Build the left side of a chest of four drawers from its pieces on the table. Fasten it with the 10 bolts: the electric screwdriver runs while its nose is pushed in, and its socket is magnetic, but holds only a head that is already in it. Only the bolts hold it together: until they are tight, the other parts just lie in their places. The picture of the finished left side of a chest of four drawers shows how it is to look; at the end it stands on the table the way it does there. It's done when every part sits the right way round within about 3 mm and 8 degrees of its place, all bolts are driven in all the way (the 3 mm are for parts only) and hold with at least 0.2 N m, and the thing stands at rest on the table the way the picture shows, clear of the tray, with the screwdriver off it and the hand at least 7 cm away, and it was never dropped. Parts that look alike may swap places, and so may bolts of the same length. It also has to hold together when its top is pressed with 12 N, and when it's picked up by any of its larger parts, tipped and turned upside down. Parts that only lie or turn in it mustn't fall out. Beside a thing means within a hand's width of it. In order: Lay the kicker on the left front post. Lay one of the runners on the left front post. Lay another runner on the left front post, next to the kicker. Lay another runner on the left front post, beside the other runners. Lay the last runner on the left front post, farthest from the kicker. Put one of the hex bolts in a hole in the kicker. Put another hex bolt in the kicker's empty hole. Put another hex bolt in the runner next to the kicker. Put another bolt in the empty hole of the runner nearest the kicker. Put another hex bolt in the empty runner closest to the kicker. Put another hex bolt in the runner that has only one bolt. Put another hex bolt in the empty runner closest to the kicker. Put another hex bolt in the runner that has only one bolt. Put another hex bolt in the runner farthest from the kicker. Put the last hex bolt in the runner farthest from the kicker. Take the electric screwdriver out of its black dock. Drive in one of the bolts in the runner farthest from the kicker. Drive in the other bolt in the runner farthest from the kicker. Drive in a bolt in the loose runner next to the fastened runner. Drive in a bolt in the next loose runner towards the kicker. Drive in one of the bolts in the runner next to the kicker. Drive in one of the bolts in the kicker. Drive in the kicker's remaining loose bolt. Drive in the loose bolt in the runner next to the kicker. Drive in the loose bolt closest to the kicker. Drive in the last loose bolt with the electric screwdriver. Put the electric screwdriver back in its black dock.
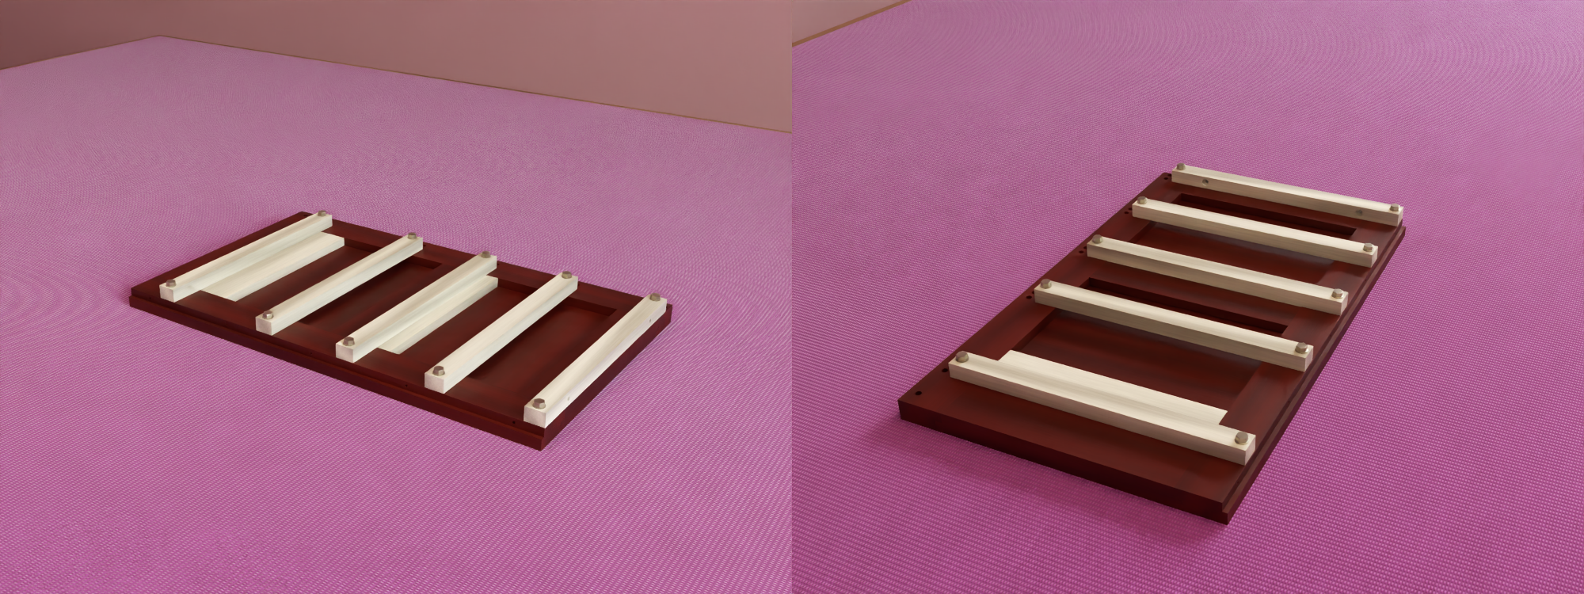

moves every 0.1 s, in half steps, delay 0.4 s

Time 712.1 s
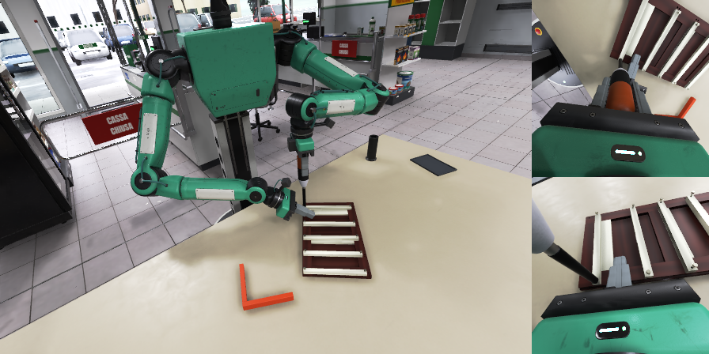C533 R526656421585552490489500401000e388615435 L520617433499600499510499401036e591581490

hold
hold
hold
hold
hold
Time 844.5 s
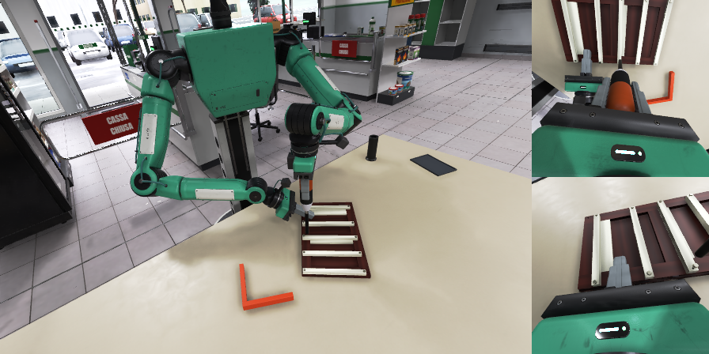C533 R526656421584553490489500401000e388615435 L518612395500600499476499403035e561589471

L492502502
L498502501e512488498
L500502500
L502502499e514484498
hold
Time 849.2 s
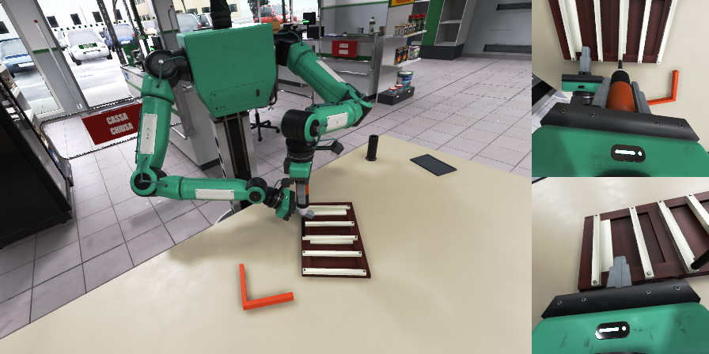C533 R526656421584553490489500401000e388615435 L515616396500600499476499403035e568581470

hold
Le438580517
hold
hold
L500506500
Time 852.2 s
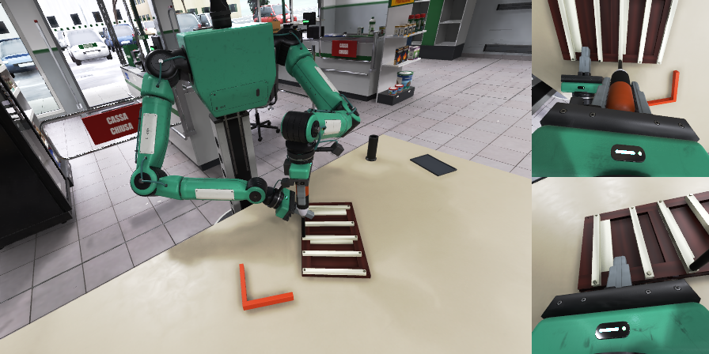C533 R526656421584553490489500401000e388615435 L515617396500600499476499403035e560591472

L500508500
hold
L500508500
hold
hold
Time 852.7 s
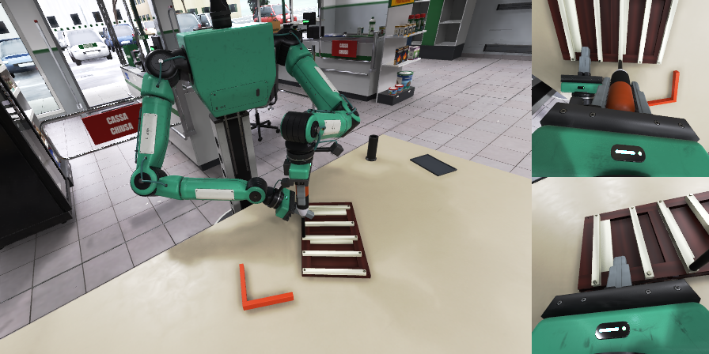C533 R526656421584553490489500401000e388615435 L515617396501600499476499403035e560591472

hold
hold
hold
hold
hold
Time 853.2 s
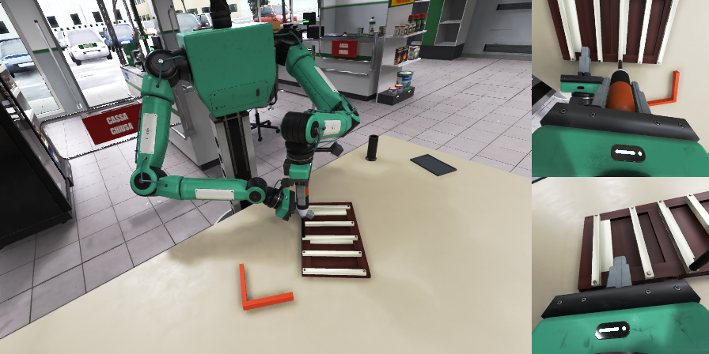C533 R526656421584553490489500401000e388615435 L515617396501600499476499403035e560591472

hold
Le422570518
hold
L499512503
hold
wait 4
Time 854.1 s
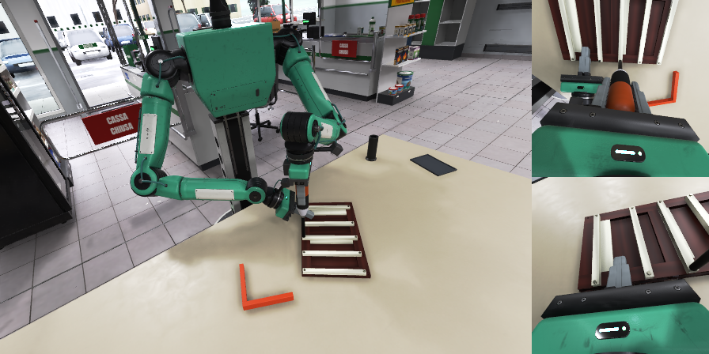C533 R526656421584553490489500401000e388615435 L515617396501600499477499403035e550599474

hold
hold
hold
hold
hold
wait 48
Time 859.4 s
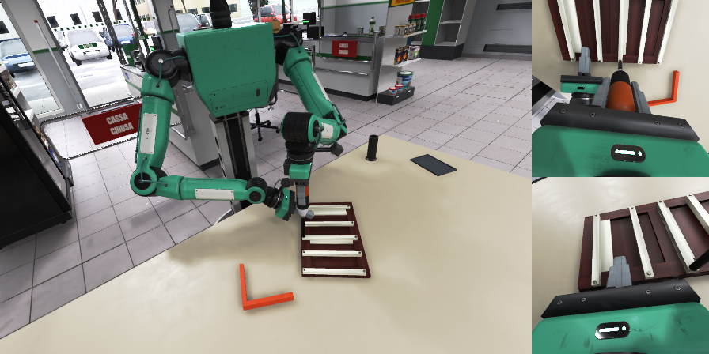C533 R526656421584553490489500401000e388615435 L515617396501600499476499403035e550599474

hold
hold
hold
hold
hold
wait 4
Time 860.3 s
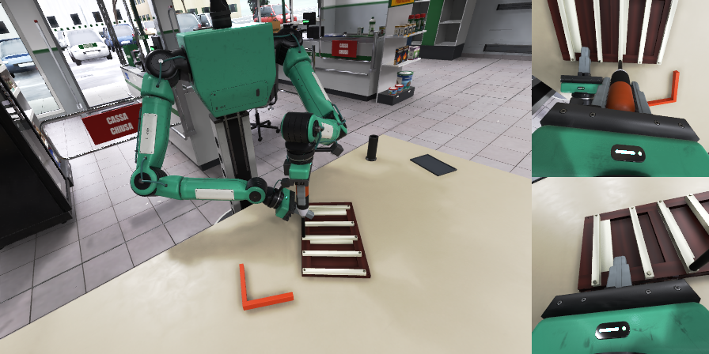C533 R525656421584553490489500401000e388615435 L515617396501600499476499403035e550599474

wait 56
L500504500501502502500
L498484501501506502500e523480493
L500464506500512500500e544460486
L506450525500524500500e561452494
L512452545500532500500e571456507
L516472560500534500500e580462521
L517496562502532499500e576468529
L513516542502524499500e558472524
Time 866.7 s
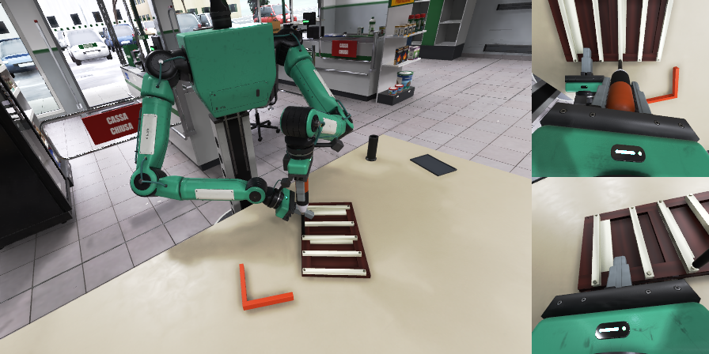C533 R525656421584553490489500401000e388615435 L515612397501600499470499405035e555595472

L505524517502516499500e536478514
L499516504
hold
hold
L500498500
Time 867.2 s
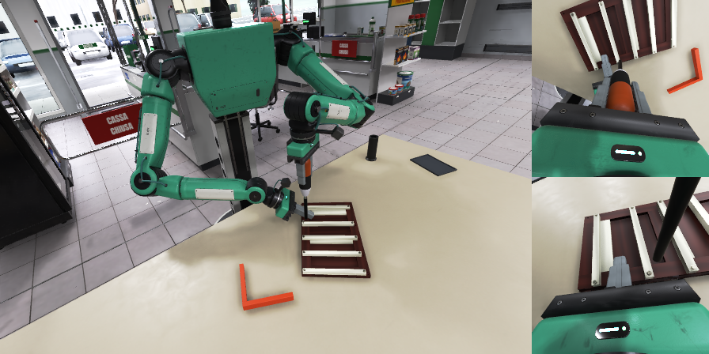C533 R525656421584553490489500401000e388615435 L519611410501600499445499417035e575585478

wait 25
L497500503e506494500
L494500506
L492500507e508490498
L491502505e508488498
L491502505e508488498
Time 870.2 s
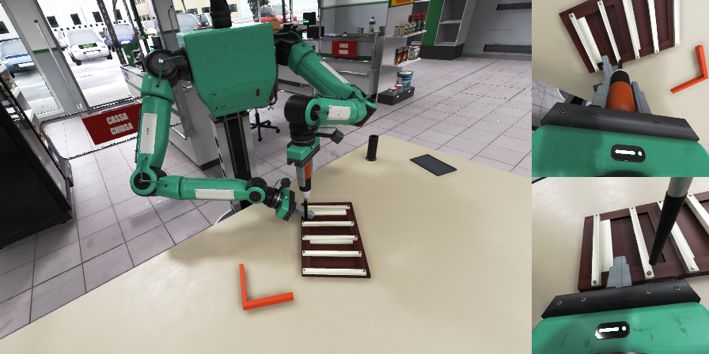C533 R525656421584553490489500401000e388615435 L519612410501600499444500417035e575585478

L493504504e508488500
L498504501e510486499
L499502498e510484499
L498502501e508484498
L498502501e508484498
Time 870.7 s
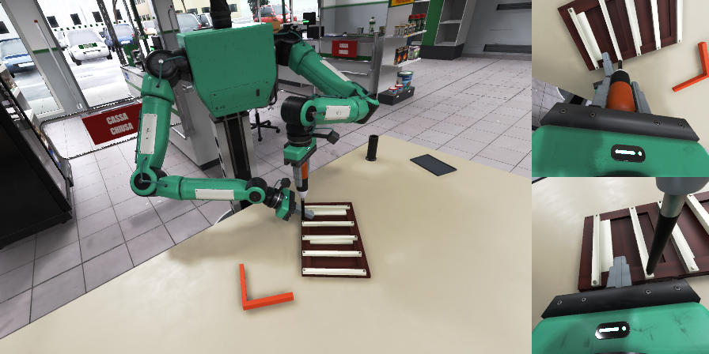C533 R525656421584553490489500401000e388615435 L516613412501600499444500417035e577583478

Le510484497
L500502500e510484497
Le508484498
L501502497
L501504497
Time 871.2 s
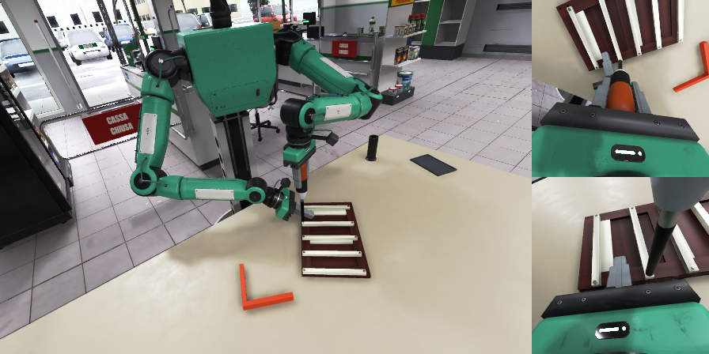C533 R525656421584553490489500401000e388615435 L516614412501600499444499417035e580578477

L499502498
hold
hold
hold
hold
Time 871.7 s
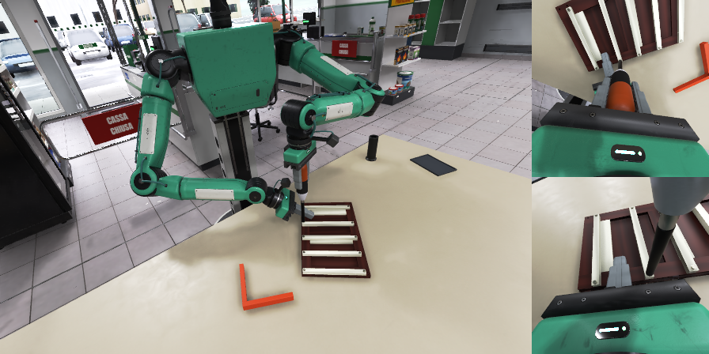C533 R525656421584553490489500401000e388615435 L516615412501600499444500417035e581576477

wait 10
L499500498
L499504498
L500508500
L500508500
hold
L500506500
L500508500
hold
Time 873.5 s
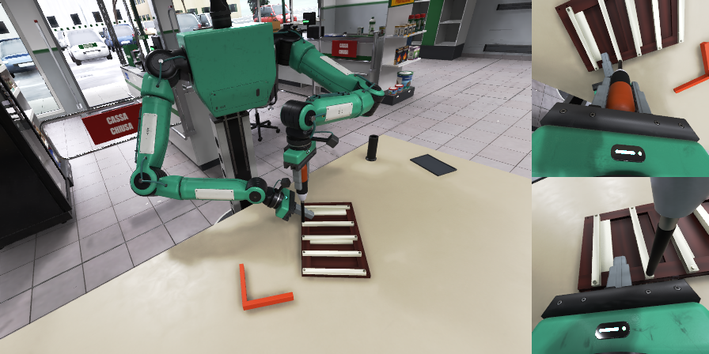C533 R525656421584553490489500401000e388615435 L516615412501600499444500417035e580576477

hold
hold
hold
L500508500
hold
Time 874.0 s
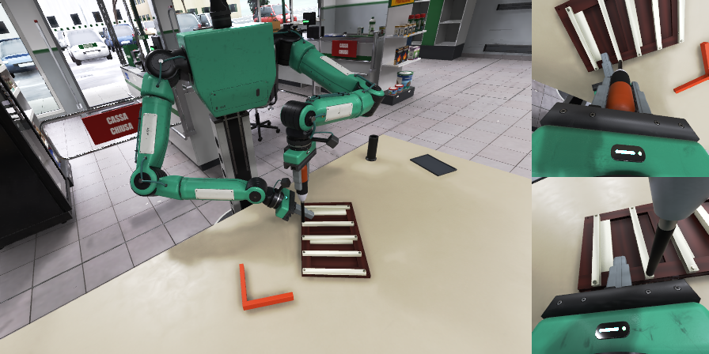C533 R525656421584553490489500401000e388615435 L516616411501600499444500417035e580576477

hold
hold
hold
hold
L500508500
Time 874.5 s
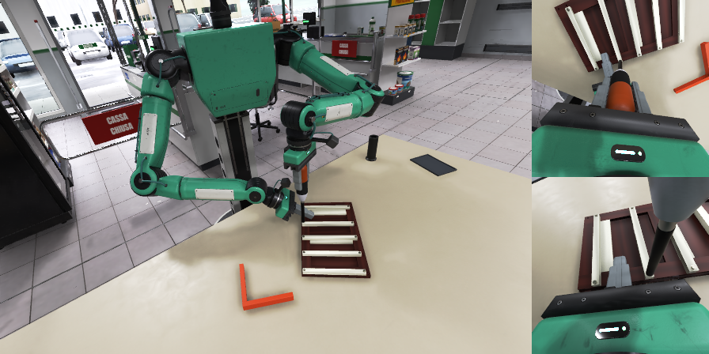C533 R525656421584553490489500401000e388615435 L516616412501600499444500417035e580576477

hold
hold
hold
hold
hold
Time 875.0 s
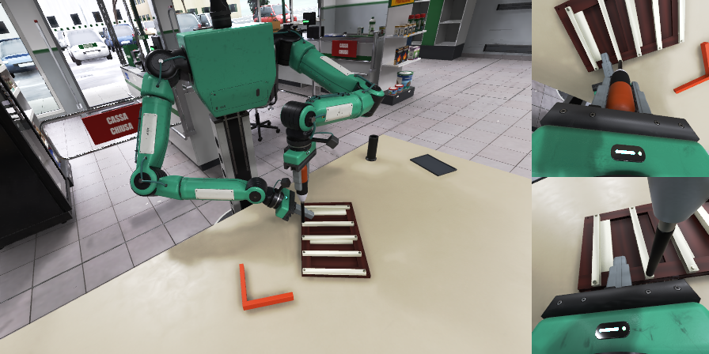C533 R525656421584553490489500401000e388615435 L516616412501600499444500417035e580576477

hold
hold
Le457584517
hold
L500510500
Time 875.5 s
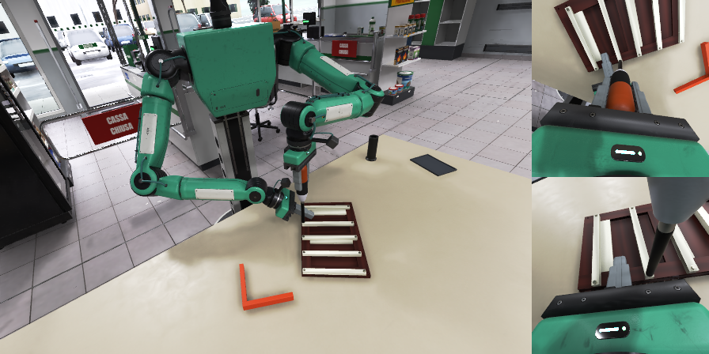C533 R525656421584553490489500401000e388615435 L516616412501600499444500417035e580576477

L501506497501500502500
L500508500
hold
L498508501
hold
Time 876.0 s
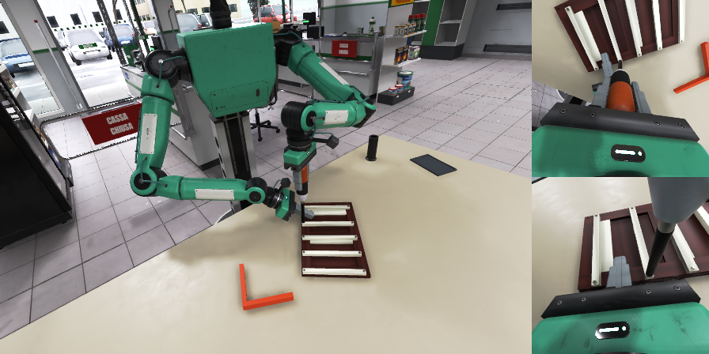C533 R525656421584553490489500401000e388615435 L517616411501600499444500417035e575586479

hold
hold
hold
L500508500
hold
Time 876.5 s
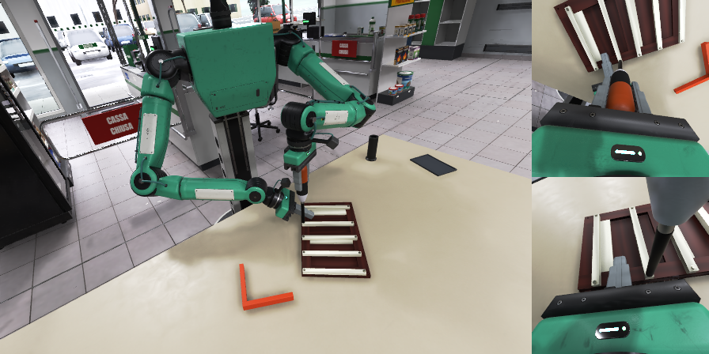C533 R525656421584553490489500401000e388615435 L516616412501600499444500417035e575587479

hold
hold
hold
L500508500
hold
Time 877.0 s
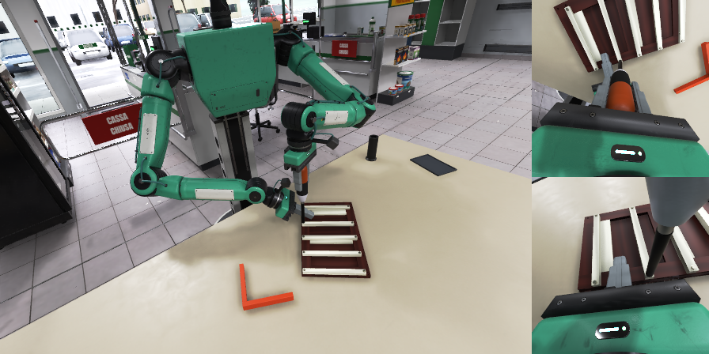C533 R525656421584553490489500401000e388615435 L517616412501600499444499417035e575587479

hold
hold
hold
L500508500
hold
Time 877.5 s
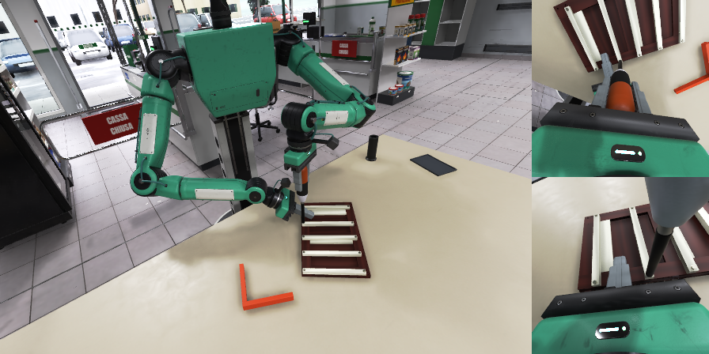C533 R525656421584553490489500401000e388615435 L517617412501600499444499417035e575587479

hold
hold
L500508500
hold
hold
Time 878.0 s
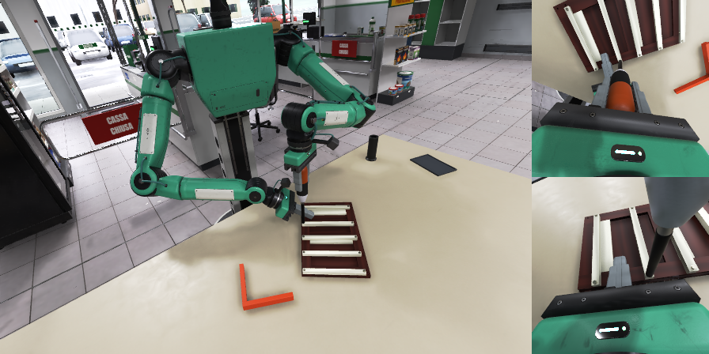C533 R525656421584553490489500401000e388615435 L517617412501600499444499417035e575587479

hold
hold
L499508498
hold
hold
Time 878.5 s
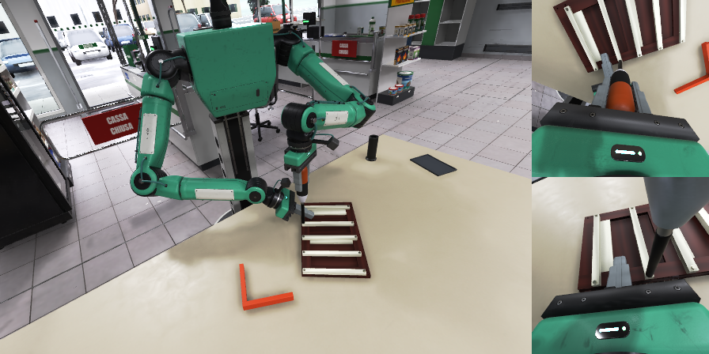C533 R525656421584553490489500401000e388615435 L517617412501600499444499417035e575587479

hold
hold
hold
hold
hold
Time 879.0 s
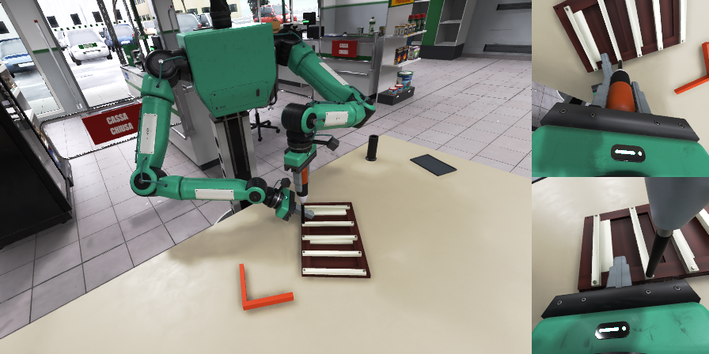C533 R525656421584553490489500401000e388615435 L517617411501600499445500417035e575587479

Le415604524
hold
L499514503
L500506500
hold
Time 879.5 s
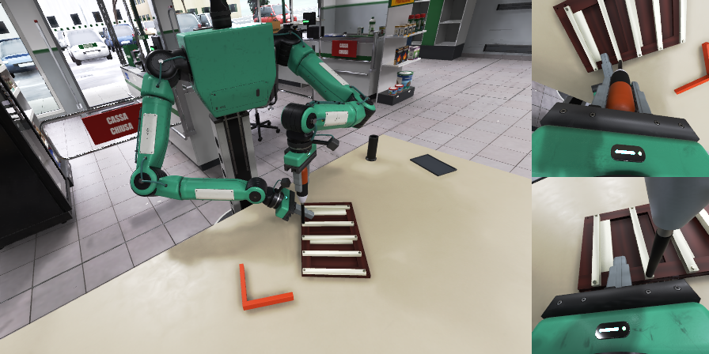C533 R525656421584553490489499401000e388615435 L517617411501600499443500418035e568595480

L500488500e513484494
L500464500e527462485
L501432502e538436474
L501408504e544416466
L517410522e558416484
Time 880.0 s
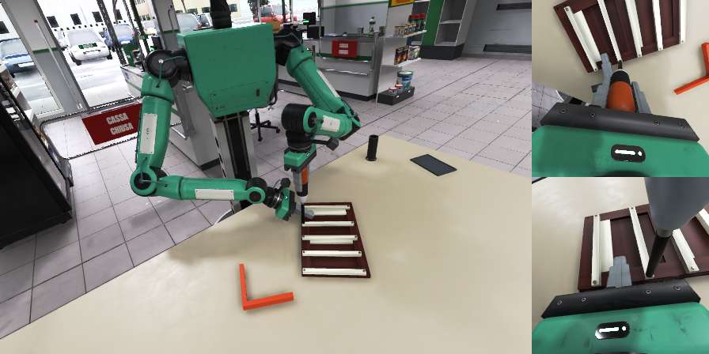C533 R525656421584553490489500401000e388615435 L517616411501600499444500417035e565598481

L541424546e576426514
L560442567e593430543
L568460579e601426563
L572470583e601418578
L572474583e596414588
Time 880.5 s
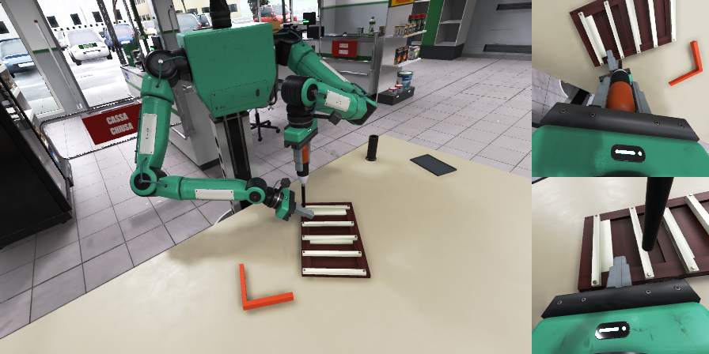C533 R525656421584553490489500401000e388615435 L521596416501600498444499417035e579579478

L572480583e586412597
L572484583e575414607
L572486583e560438611
L574488584
L574492584
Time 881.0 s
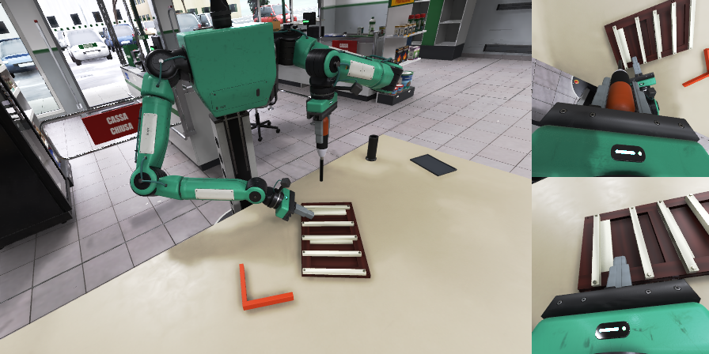C533 R525656421584553490489500401000e388615435 L537589435501600498444499417035e601563493

L573492582
L573494582
L573492582
L573492582
L572492583
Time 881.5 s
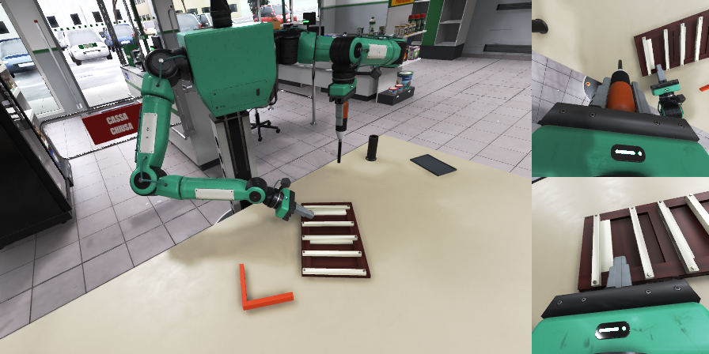C533 R525656421584553490489500401000e388614435 L558587458500600498444499417035e616549524

L571492581
L571494581
L570494579
L571492581
L571494581e448464604
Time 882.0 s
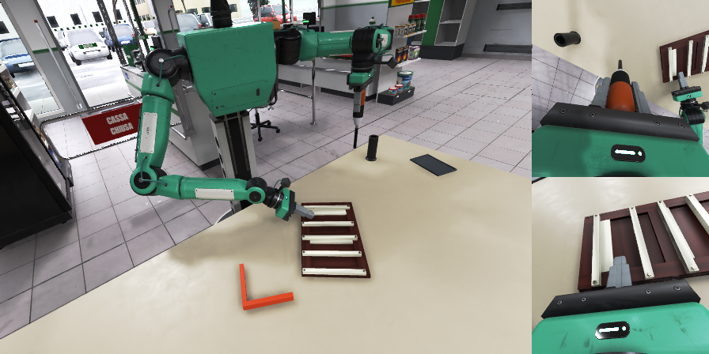C533 R525656421584553490489500401000e388614435 L578586480500600498444499417035e618542560

L568496577
L560498572
L550500562
L531514539e473488535
L513526515
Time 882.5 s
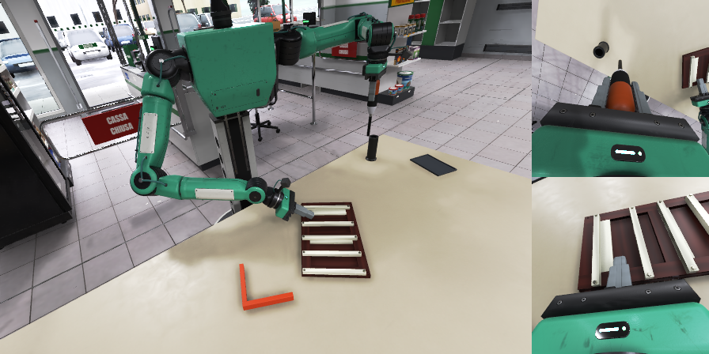C533 R525656421584553490489500401000e388615435 L600585504500600499444499417035e605530597

L502522499
hold
hold
hold
hold
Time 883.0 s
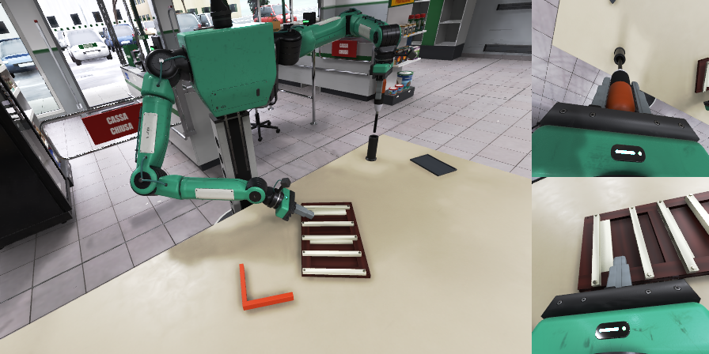C533 R525656421584553490489499401000e388615435 L608589514501600499444499417035e598526606

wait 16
R484528501 L496502499
R482506501504502511540 L495510497
R471472503 L496520499
R459434504e467476481 L494528502
R454410508 L495540504
R446412508 L497554503
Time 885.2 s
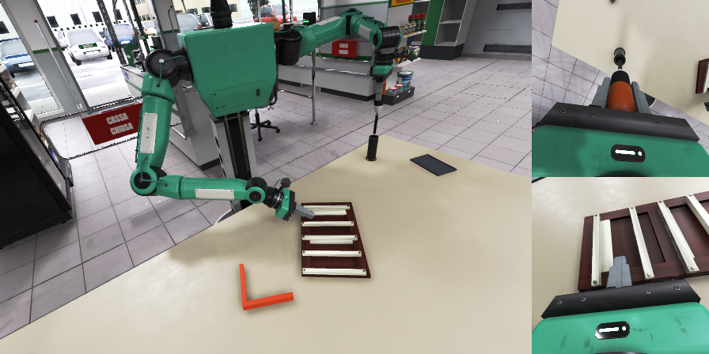C533 R525656421583554490488500401000e387615435 L608591514501600499444499417035e599526606

R447420506 L499562503
R451432505 L498566501
R461448504e468470485 L498560501
R470460505 L496552501
R482476503 L497538503
